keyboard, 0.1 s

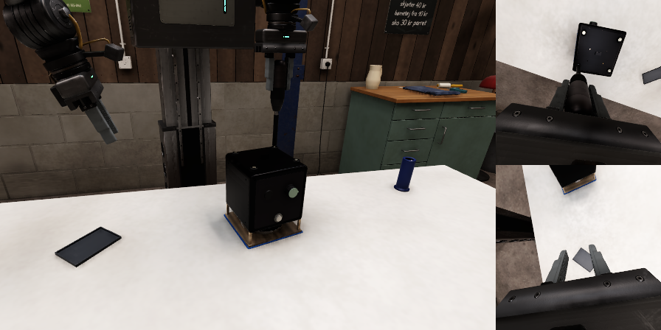R -272 172 546, 30 94 16, 33 5 -94, 40. L 75 94 710, 0 100 -1, -93 0 -38, 35. Base. Camera 447, 1 40 92, 100 -2 0

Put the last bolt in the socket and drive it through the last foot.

L> x35
